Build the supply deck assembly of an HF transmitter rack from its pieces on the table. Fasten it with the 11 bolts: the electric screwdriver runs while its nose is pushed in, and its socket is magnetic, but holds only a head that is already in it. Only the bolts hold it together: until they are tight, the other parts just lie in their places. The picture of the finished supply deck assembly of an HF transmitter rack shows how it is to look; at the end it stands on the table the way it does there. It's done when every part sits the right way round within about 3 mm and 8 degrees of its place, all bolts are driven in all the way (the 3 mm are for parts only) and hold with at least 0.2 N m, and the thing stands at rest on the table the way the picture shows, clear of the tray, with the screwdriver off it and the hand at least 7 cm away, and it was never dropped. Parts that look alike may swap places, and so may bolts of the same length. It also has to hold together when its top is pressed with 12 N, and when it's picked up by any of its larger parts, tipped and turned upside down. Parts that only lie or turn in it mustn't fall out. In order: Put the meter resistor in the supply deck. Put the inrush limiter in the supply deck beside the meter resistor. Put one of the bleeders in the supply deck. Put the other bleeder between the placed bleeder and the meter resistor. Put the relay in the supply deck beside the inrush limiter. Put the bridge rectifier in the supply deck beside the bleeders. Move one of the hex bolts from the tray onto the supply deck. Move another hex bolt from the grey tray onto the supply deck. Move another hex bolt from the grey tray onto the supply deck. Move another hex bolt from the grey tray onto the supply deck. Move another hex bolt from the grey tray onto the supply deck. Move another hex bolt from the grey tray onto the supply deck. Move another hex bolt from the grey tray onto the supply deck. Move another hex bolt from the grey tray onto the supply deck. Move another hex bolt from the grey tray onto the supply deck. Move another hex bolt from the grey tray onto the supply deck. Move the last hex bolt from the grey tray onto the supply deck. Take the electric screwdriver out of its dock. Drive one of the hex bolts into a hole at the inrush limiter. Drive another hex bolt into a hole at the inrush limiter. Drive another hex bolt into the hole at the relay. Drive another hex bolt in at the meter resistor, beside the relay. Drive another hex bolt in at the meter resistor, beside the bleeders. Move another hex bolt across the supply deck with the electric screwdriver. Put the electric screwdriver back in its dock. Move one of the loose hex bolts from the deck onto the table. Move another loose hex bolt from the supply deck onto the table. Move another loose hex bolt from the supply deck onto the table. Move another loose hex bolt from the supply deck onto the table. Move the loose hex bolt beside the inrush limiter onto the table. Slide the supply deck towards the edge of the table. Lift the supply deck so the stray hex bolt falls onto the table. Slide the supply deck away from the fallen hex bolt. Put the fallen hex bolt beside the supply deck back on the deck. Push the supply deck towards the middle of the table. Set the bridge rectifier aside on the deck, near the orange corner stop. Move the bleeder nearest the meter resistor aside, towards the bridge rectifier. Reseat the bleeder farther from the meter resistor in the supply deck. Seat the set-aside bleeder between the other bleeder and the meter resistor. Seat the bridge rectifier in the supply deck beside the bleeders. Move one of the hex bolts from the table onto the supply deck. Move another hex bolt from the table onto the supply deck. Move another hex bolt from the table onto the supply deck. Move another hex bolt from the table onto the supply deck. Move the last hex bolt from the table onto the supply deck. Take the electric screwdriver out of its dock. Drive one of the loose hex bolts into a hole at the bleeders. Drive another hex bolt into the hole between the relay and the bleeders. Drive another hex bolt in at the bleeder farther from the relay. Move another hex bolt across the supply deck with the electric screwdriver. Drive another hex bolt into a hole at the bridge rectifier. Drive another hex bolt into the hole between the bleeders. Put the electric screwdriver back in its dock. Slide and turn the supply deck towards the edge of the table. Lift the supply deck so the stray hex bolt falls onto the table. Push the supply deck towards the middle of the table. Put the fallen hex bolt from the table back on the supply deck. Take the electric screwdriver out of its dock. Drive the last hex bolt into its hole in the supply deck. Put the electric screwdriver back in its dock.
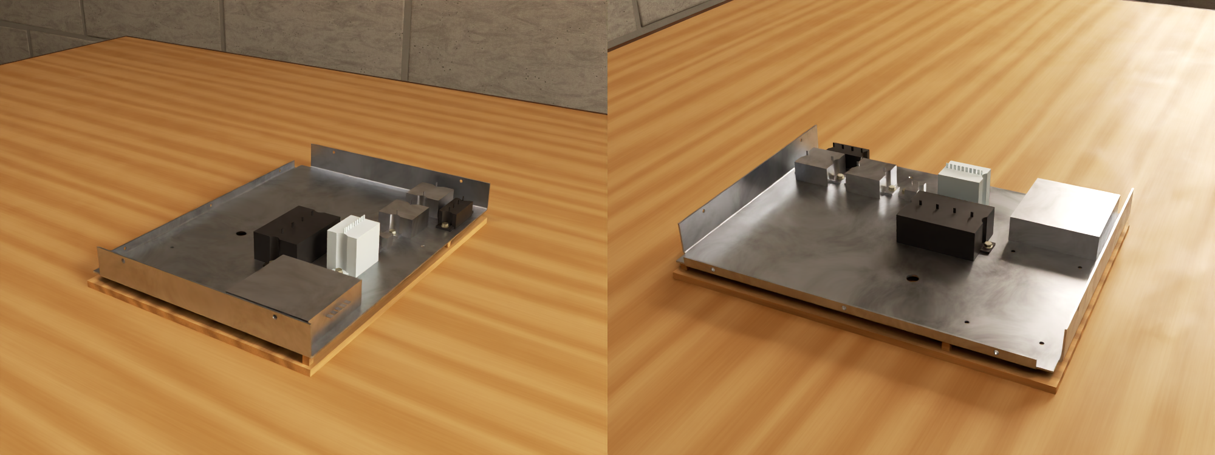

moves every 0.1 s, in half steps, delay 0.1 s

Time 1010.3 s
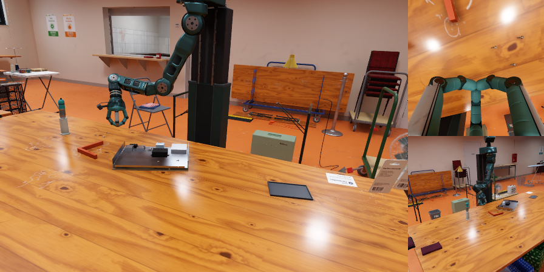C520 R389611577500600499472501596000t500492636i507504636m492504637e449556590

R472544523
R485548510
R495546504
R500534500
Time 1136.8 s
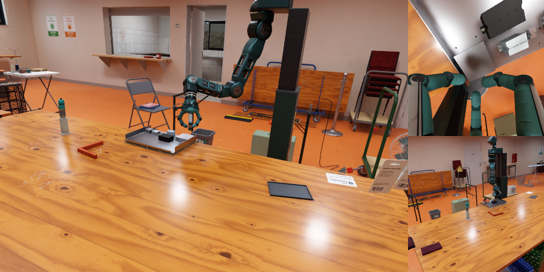C520 R487607569499600500491500600028t500471637i516509636m484509636e546559611

Rt500504500
R500502500t500506500e501490502
Rt500506500e503480500
Rt500506500e503472500
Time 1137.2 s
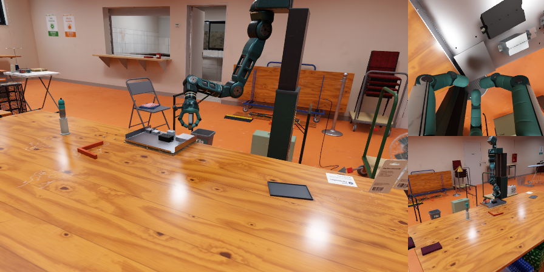C520 R487607569499600500491500600020t500477636i514508636m486508636e546559611

Rt500501500i499500500m501499500e503470500
Rt500501499i496498498m504498498e503468500
Rt500503497i494496496m506496496e503470500
R500498500t500504497i494497496m506497496
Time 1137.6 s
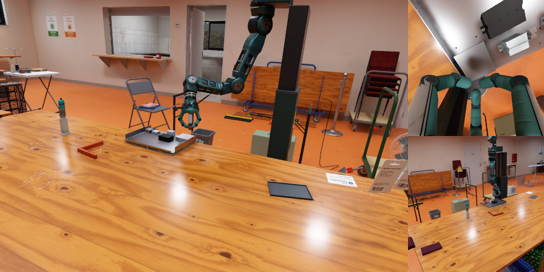C520 R487607569500600500491500600015t500482636i513507636m487507636e547552611

Rt500501501i503502502m497502502e500488500
hold
R500500500
Rt500500501
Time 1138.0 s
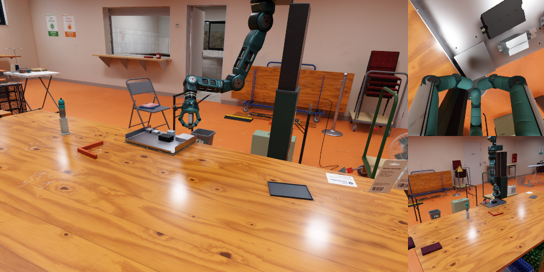C520 R487607569499600500491500600012t500484635i512507635m489507635e547549611

hold
hold
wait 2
R502500499 B504500503
R504500492500498500500 B512500510
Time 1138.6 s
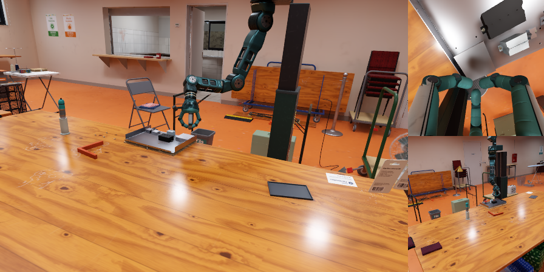C520 R487607569499600500491500600015t500484636i513508636m487508636e547549611

R506500485500496500500 B523500520
R506500479500494500500 B534501529
R506502476499492498500 B544501536
R509502477499492498500 B552502542
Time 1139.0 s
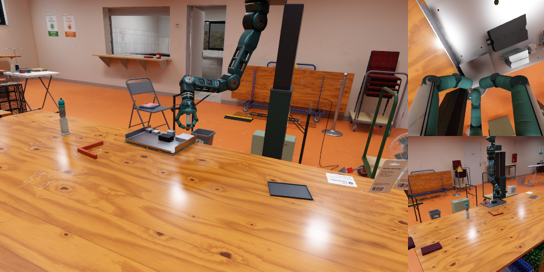C520 R483607563499600500481500598015t500484636i513508636m487508636e540549611

R512502480500494500500 B558503548
R515500480500494500500 B564503553
R511500485502494499500 B567503554
R505500491 B569504556
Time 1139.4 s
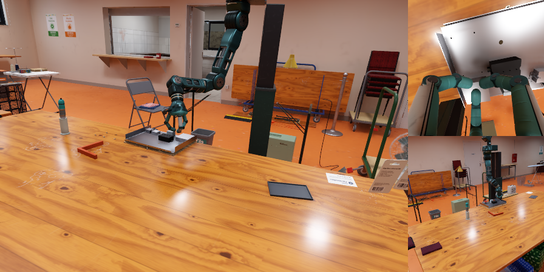C520 R471607552499600500463500593015t500484636i513508636m487508636e519549610

R505502493500498500500 B569504558
B569504555
R500500500 B566503552
R497500503 B560503548
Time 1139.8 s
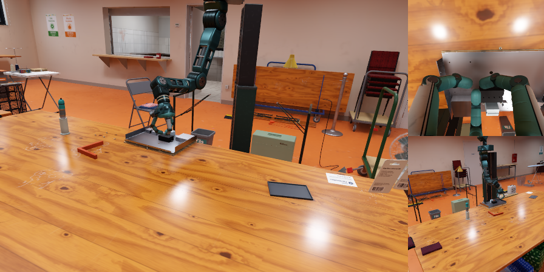C520 R456607541499600500446500584015t500484636i513508636m487508636e493549606

R493500504500502500500 B554503544
R492500506500504500500 B547502538
R486498509500506500500 B537501529
R482498513500508500500 B527501522
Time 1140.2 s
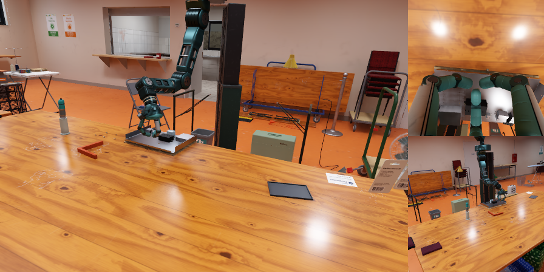C520 R444607533500600500438500578015t500484636i513508636m487508636e473549601

R480498514500508500500 B517501514
R480498517498506501500
R481498518498506501500
R484498516501506502500
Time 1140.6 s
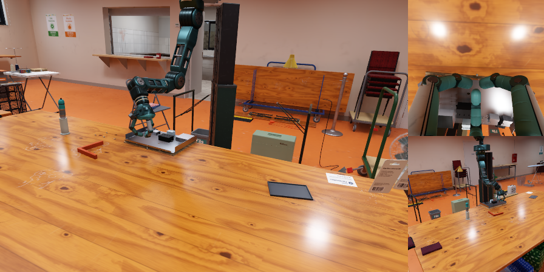C520 R436607533500600499439500579015t500484636i513508636m487508636e464549600

hold
R494500499
hold
R497500500
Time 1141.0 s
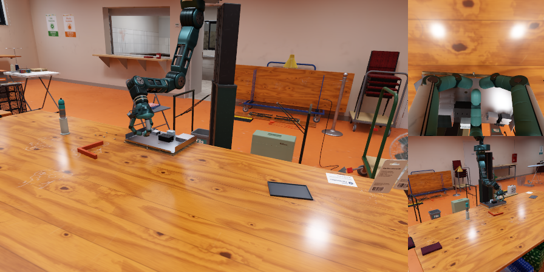C520 R434607534499600500441500581015t500484636i513508636m487508636e464549601

hold
hold
R501500502
R500500500
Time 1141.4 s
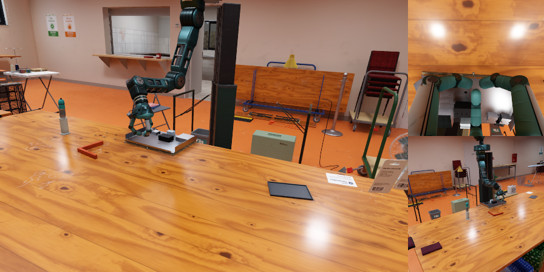C520 R434607534499600500441500581015t500484636i513508636m487508636e464549600

hold
R500500500
R507504502500502500500
R512508505499504498500
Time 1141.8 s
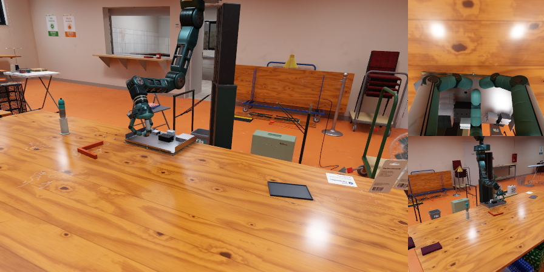C520 R434607534499600500441500581015t500484636i513508636m487508636e464549601

hold
hold
R500502500
R500502500
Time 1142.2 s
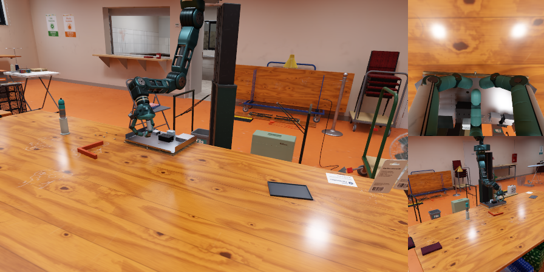C520 R436608535500600500442500582015t500484636i513508636m487508636e465550602

hold
hold
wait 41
R499500498
R496500495500504500500
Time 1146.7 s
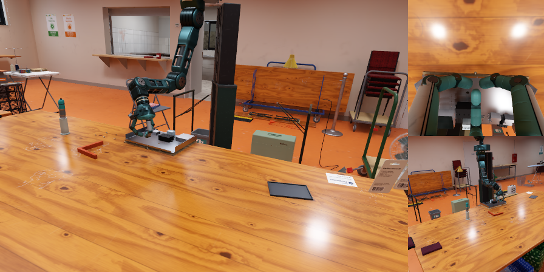C520 R436608535500600500442500582015t500484636i513508636m487508636e465550602

R494500489500510500500t500496500i504502500m496502500
R487498482500518500500t500491500i508505500m492505500
R480498475500526500500t500486501i512507500m488507500
R473498468500534500500t500485504i515508505m485509505
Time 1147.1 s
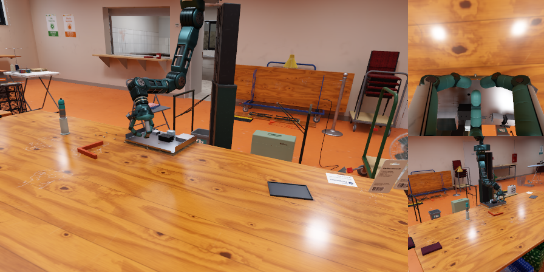C520 R435608533500600500448500585023t500480636i517510636m483510636e465549601

R472502466500540500500t500486510i513507511m487507511
R471502465498542501500t500485514i516509515m484509515
R473502468498540501500t500484510i515509510m485509510
R474498469498534501500t500483505i516509505m484509505
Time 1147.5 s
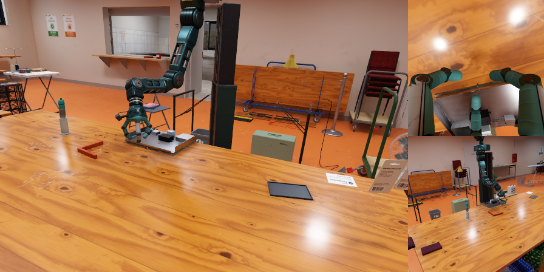C520 R429609526500600500473500596064t500460647i535520648m465520648e462547596

R480500475501528502500t500483501i516509501m485509501
R485500482501518502500t500481500i516509500m484509500
R492500491498510501500t500481500i516509500m484509500
R496498495498506501500t500482500i515509500m484509500
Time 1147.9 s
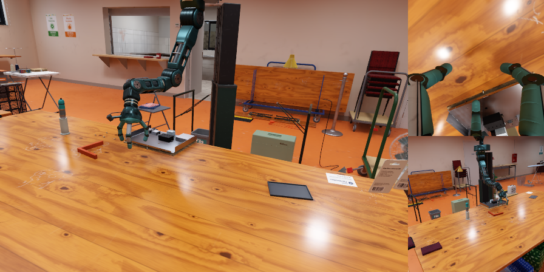C520 R424609520500600501494499600109t500437653i555532653m446531653e460545592

R500500500t500485500i513508500m487508500
hold
hold
hold
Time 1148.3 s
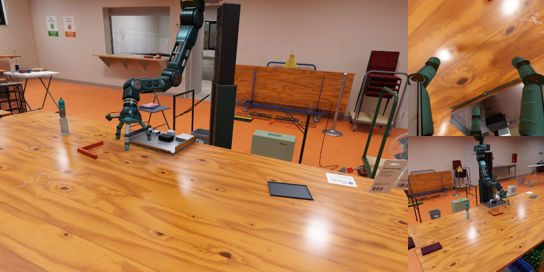C520 R424608520500600500496500600148t500416653i573542653m427542653e460545592

hold
hold
hold
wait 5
R500504500
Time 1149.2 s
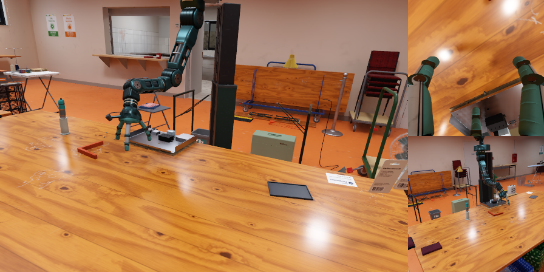C520 R424608520499600500496500600148t500416653i573542653m427542653e460545592

R500512500
R500520500
R502526499
R501534502
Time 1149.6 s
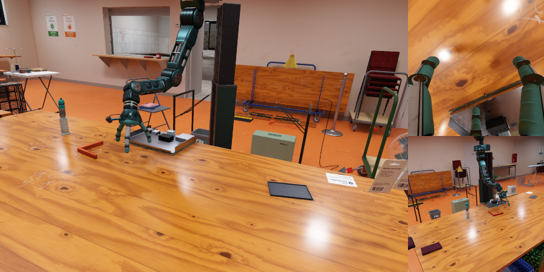C520 R424612520499600500496500600148t500416653i573542653m427542653e460544591

R501536502
R501532502
R501524502
R503518503
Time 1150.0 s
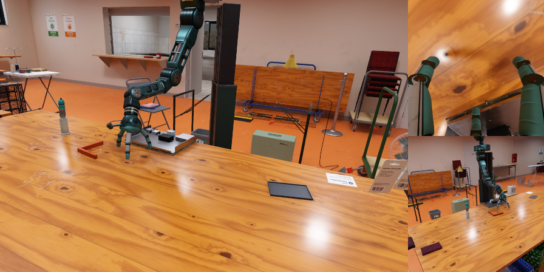C520 R424618520500600500496500600148t500416653i573542653m427542653e459544590

R501510504
R504504507
R505500509
R506500511
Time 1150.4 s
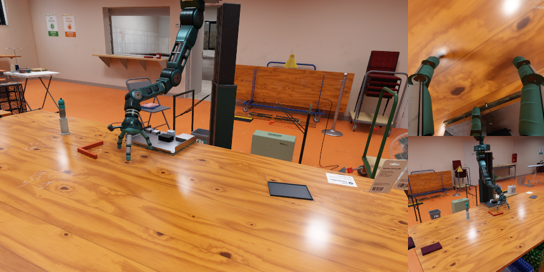C520 R425620521499600500496500600148t500416653i573542653m427542653e460544591

R505500512
R505500512
R506500513
R508502516m497502498
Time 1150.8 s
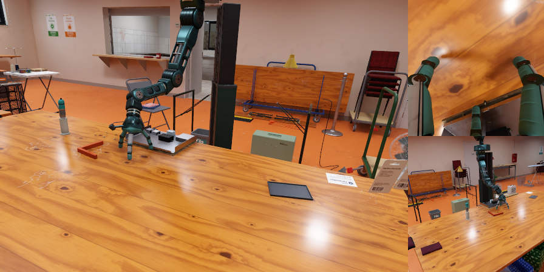C520 R426620523499600500497500600148t500416653i573542653m431540654e461546593

R508502519m494503497
R508504519m492505496
R508506519m488507495
R508506522m486508495
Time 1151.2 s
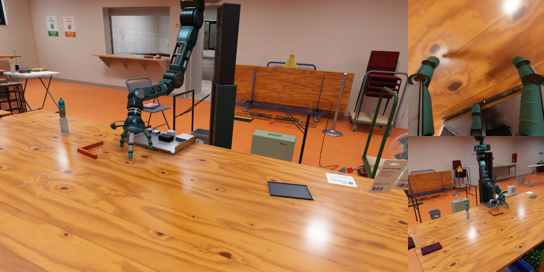C520 R426620524499600499498501600145t500416653i573542653m436537655e463547595

R510506525m483510494
R510506528m480511492
R513508528m478513490
R515508527m475514488
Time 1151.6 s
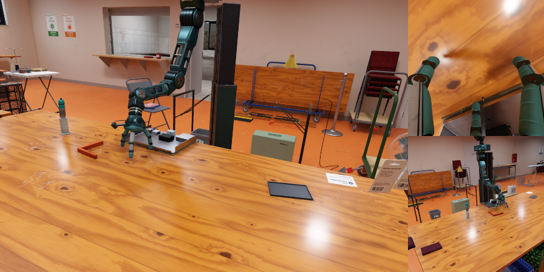C520 R427619525499600498499502600143t500416653i573542653m439535657e464548597

R515510527m473516487
Rm470517485
R514508523m468518484
Rm467519482
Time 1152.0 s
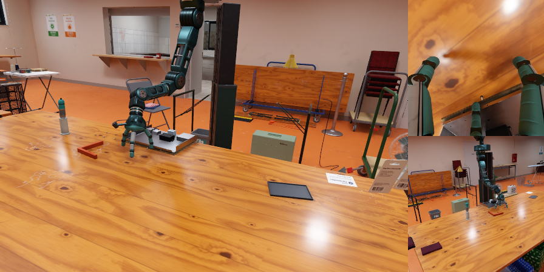C520 R427620527499600498499502600144t500416653i573542653m437536656e465549599

R511504517503494497500m468518481
R506500511m477513484
Rm481511486
Rm484509488
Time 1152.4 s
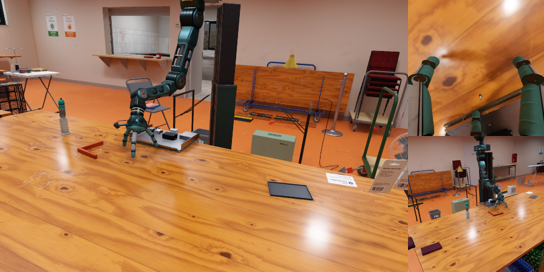C520 R428620528499600499498501600148t500416653i573542653m420546649e465549600

Rm486508490
Rm488507492
Rm490506493
Rm491505494
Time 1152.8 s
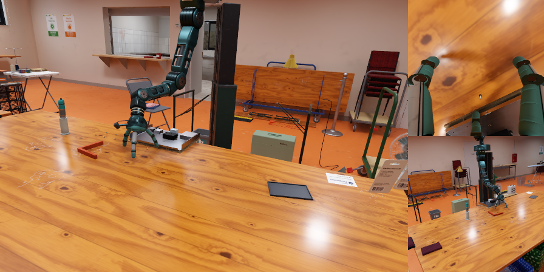C520 R428620528499600499497501600148t500416653i573542653m419547649e465549600

Rm493504495
Rm494504495
Rm495503496
Rm495503497
Rm496502498
Rm497502499
Rm498501500
Rm499500500
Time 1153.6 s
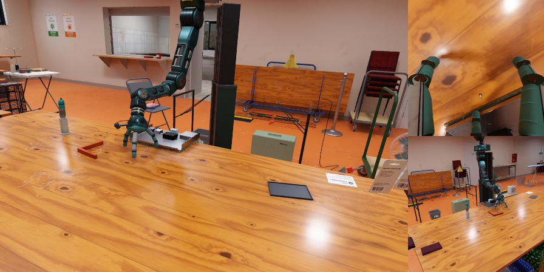C520 R429620529500600499497501600148t500416653i573542653m422545650e465549600

Rm500500499
Rm501500500
hold
Rm500500501
Rm501500501
hold
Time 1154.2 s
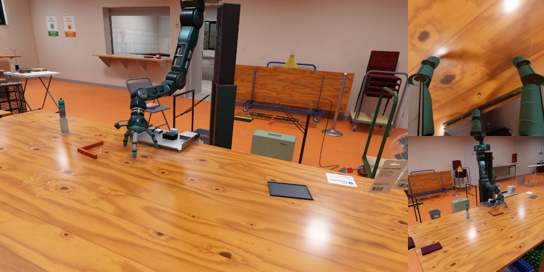C520 R429620529500600500496500600148t500416653i573542653m425544652e465549600

Rm501499500
hold
Rm501499501
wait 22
R500500497
R496500495
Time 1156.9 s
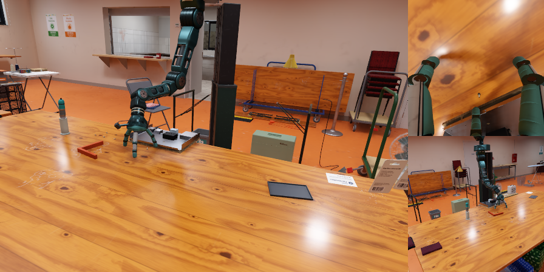C520 R429620529500600500496500600148t500416653i573542653m426542653e465549600

R493498495
R489500496
R486500499
R480500501
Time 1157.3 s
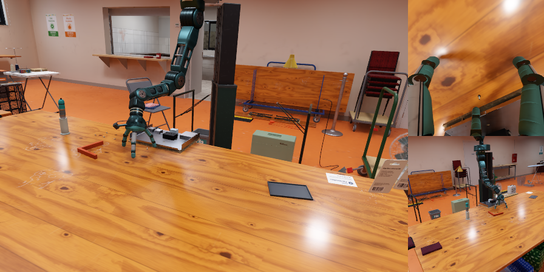C520 R427620528500600500496500600148t500416653i573542653m426542653e464548599

R478502505
R477504506
R478504505
R483502504
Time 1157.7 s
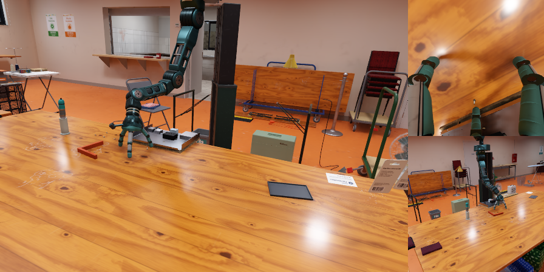C520 R423621529500600500496500600148t500416653i573542653m426542653e462547598

R488502502
R493504501
hold
R500502500
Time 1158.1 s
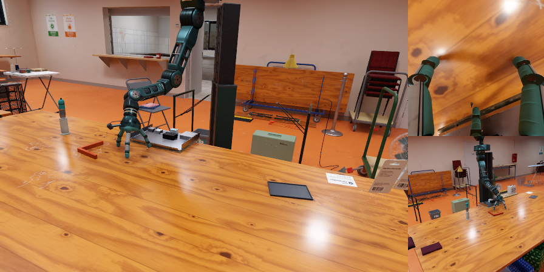C520 R420622529500600500496500600148t500416653i573542653m426542653e460547597

R500502500
hold
hold
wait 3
R498498491
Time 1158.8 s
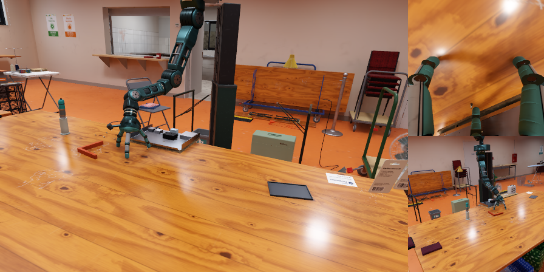C520 R420622529500600500496500600148t500416653i573542653m426542653e460546597

R498496478
R496494477
R498492486
R499486496
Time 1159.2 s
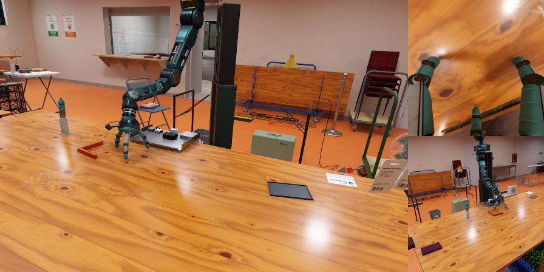C520 R420621526500600500496500600148t500416653i573542653m426543653e458545594

R502478499
R505478503
R509484505m501499500
R519486510t500506500i495497500m506497500
